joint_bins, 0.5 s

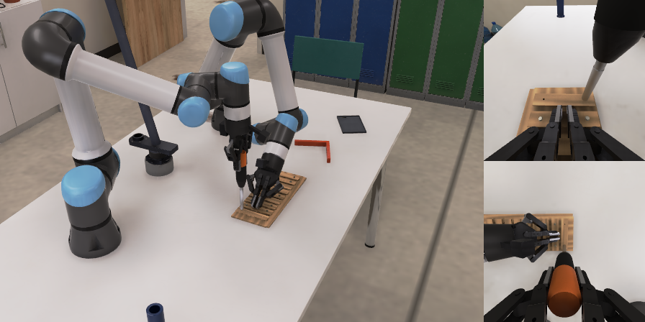R joints 26 -5 118 114 91 28, 388 -112 199, 4 1 -100, -2 -100 -1, 32. L joints 23 33 126 184 44 122, 426 -72 40, -1 -77 -64, -100 2 -1, 8. Camera 1014 -1300 1013, -40 76 -52, 89 45 -2

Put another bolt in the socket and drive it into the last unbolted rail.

128 129 126 128 129 128 44 128 128 128 128 128 128 27
